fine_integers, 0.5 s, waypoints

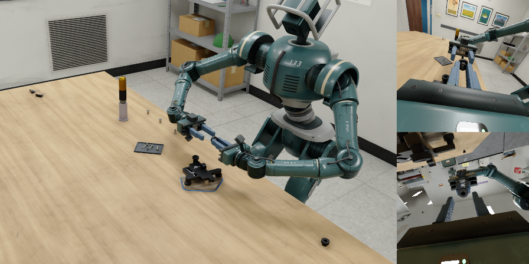R 441 -47 150, 0 100 0, -100 0 0, 44. L 441 13 150, 0 -100 0, -100 0 1, 16. Base. Camera 1401 1041 948, -57 -67 -48, -78 62 6
44145,-4690,14994,-12101,12142,12072,4377,44052,1314,15008,12088,-12058,12031,1555,0,0,0

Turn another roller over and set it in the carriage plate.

44107,-4180,14977,-12112,12154,12074,4377,44072,1256,15002,12099,-12074,12023,892,-6,-9,-1
